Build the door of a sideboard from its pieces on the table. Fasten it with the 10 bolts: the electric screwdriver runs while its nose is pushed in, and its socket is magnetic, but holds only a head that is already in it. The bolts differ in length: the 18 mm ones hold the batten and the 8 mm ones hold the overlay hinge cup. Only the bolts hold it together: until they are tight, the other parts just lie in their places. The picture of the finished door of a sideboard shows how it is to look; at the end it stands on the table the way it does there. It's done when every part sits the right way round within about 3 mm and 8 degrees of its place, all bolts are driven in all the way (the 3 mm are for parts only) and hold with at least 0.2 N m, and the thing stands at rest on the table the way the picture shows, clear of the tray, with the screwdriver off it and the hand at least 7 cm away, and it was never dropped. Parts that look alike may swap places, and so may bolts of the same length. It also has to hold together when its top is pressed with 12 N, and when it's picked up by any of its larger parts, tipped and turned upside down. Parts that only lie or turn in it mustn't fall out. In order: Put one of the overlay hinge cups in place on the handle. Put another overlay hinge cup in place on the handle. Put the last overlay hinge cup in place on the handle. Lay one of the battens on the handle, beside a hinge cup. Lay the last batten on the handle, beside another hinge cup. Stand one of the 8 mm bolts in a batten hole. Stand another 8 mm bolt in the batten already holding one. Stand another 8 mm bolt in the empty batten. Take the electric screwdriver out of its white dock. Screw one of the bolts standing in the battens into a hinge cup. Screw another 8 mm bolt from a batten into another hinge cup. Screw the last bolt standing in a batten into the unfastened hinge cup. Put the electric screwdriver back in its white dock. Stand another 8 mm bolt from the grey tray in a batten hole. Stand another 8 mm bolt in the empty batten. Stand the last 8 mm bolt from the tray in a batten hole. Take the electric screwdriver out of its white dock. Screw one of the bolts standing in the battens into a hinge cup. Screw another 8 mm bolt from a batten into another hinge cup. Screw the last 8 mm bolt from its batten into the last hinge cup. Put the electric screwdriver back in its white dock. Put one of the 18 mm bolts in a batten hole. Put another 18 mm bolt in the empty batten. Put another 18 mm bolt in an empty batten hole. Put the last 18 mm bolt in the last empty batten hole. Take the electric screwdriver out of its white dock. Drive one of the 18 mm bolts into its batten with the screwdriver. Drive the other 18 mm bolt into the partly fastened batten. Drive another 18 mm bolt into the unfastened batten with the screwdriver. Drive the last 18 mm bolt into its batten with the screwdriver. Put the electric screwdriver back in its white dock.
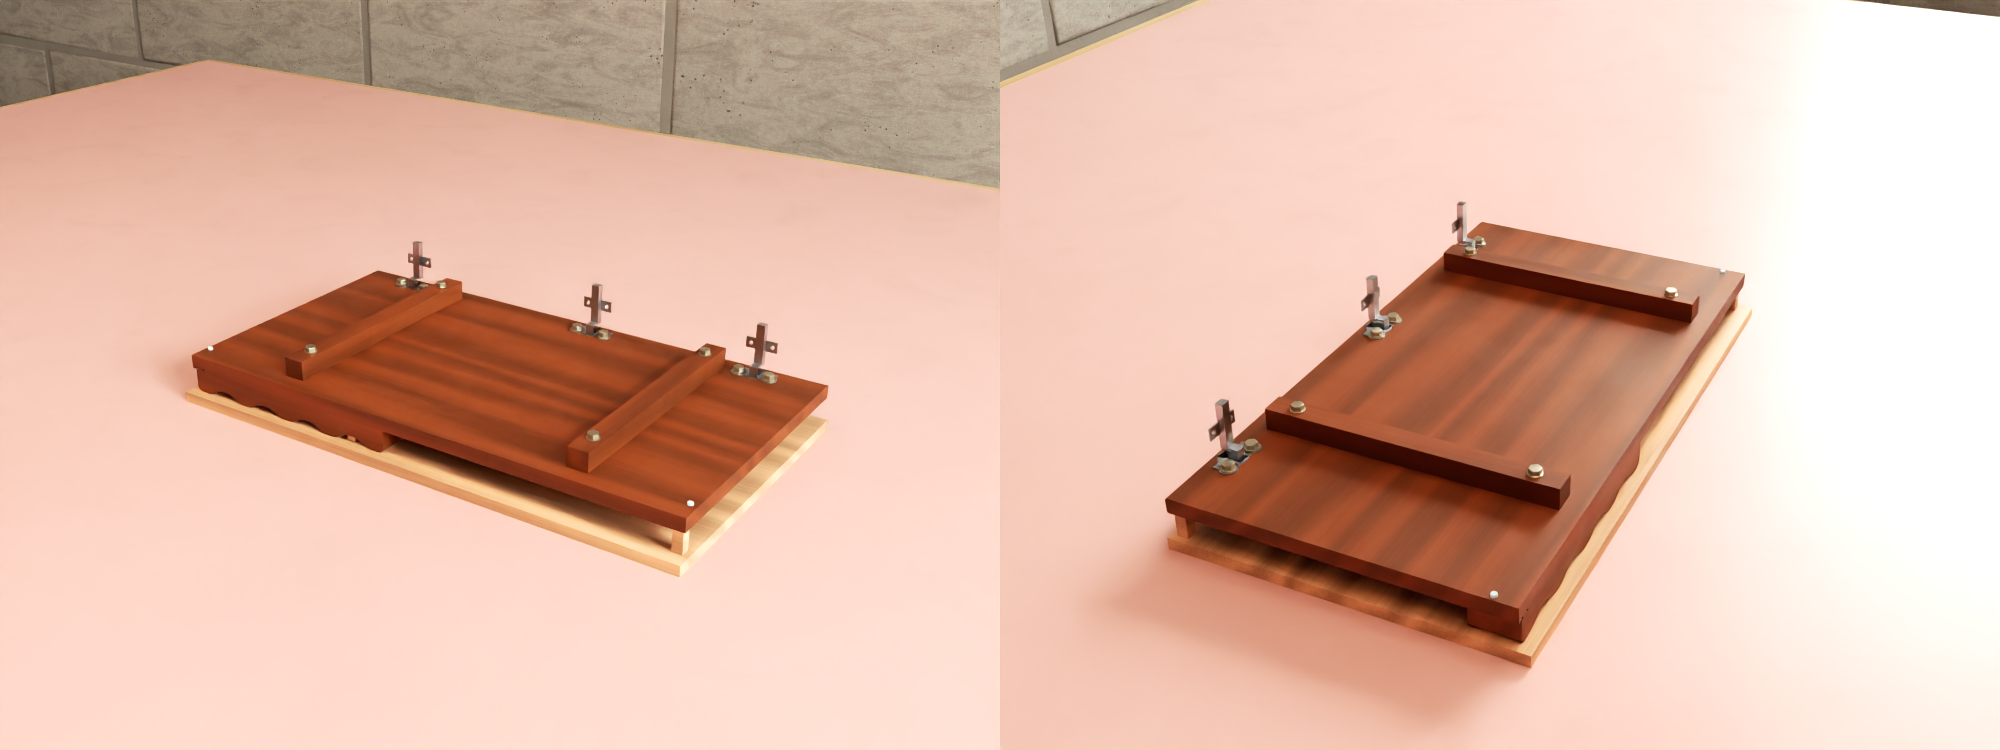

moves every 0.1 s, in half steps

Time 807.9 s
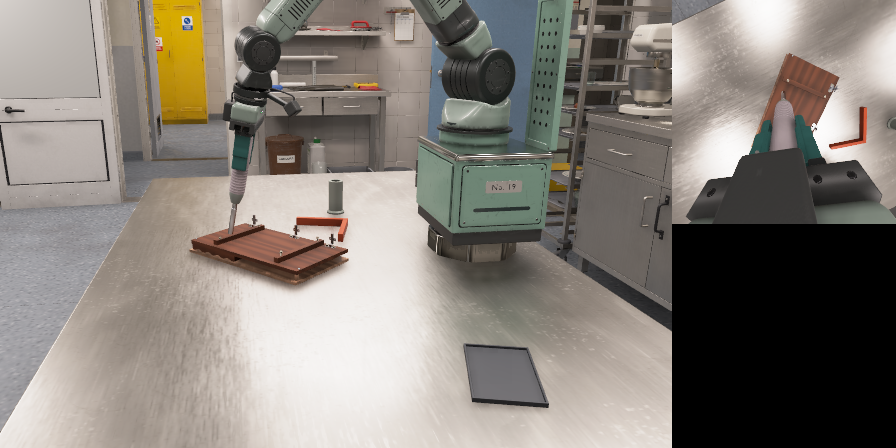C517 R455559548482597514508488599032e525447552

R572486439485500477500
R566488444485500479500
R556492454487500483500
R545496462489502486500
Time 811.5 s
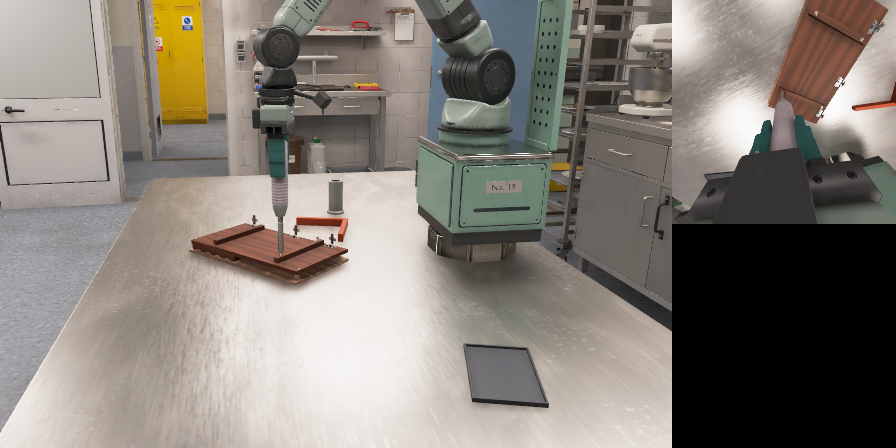C517 R474560534501600500508500600032e528444555

hold
hold
hold
hold
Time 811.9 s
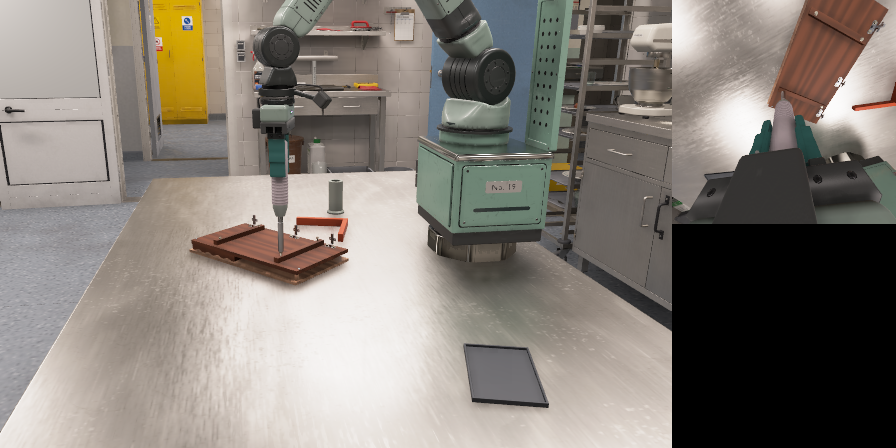C517 R474560534501600500508500600032e528444555

R500500498
R500500498500524500500
R500500500500560500500
R498500500500588500500
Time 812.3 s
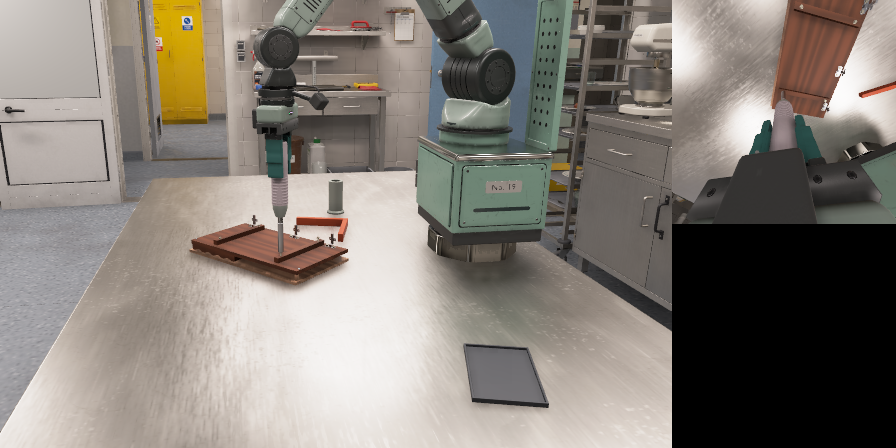C517 R474561533501600500534500594032e528444553

R498502500500598500500
R500502500500598500500
R500500500500598500500
R500502500500594500500
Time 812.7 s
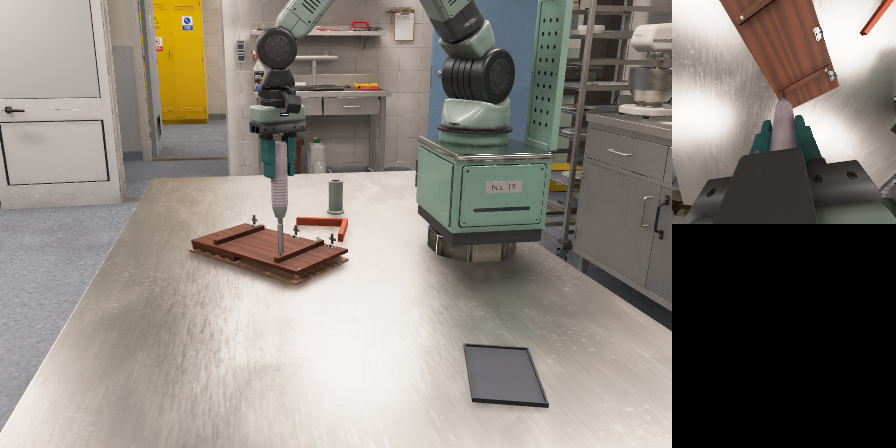C517 R474561533500600499587500550032e530445547

R500502500500534500500
R502502500500462500500
R502500500500414500500
R500500500500404500500
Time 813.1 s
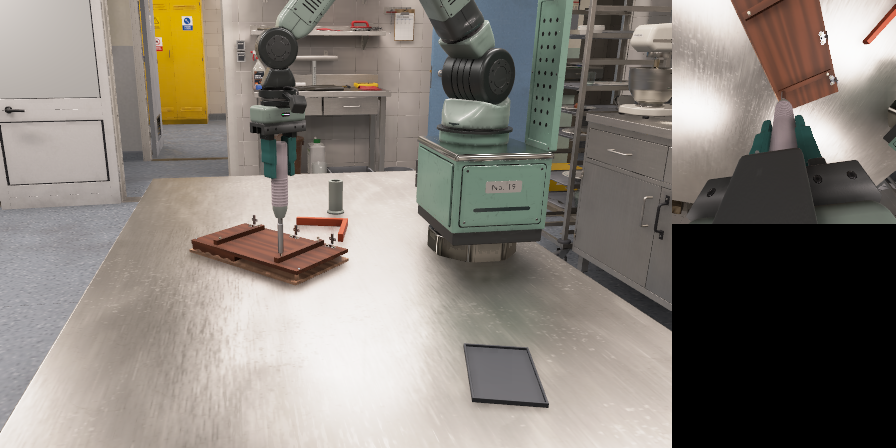C517 R474561533500600500570500571032e530445548

R500500500500400500500
R500500502500402500500
R500502500500408500500
R500500500500440500500
